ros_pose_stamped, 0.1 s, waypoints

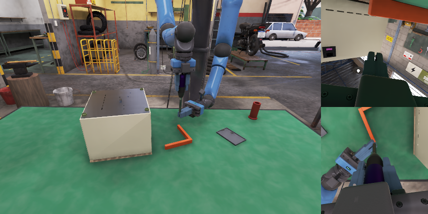R 532 129 234, 0 1 -100, 61 -79 -1, 31. L 522 133 94, 94 -35 0, 35 94 1, 3. Base. Camera 1181 369 492, -78 -42 -46, -47 88 1
right_pose: {position: {x: 0.5317, y: 0.1290, z: 0.2342}, orientation: {x: -0.946, y: -0.325, z: 0.000, w: 0.004}}
right_gripper: {position: 0.0313}
left_pose: {position: {x: 0.5224, y: 0.1335, z: 0.0936}, orientation: {x: 0.128, y: 0.697, z: -0.124, w: 0.695}}
left_gripper: {position: 0.0025}
base: {forward: 0.0000, left: 0.0000, turn_left: 0.000}

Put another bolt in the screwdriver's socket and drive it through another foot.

right_pose: {position: {x: 0.5317, y: 0.1301, z: 0.2354}, orientation: {x: -0.947, y: -0.321, z: 0.001, w: 0.002}}
right_gripper: {position: 0.0214}
left_pose: {position: {x: 0.5220, y: 0.1346, z: 0.0948}, orientation: {x: 0.132, y: 0.693, z: -0.119, w: 0.699}}
left_gripper: {position: 0.0054}
base: {forward: 0.0002, left: -0.0001, turn_left: 0.000}
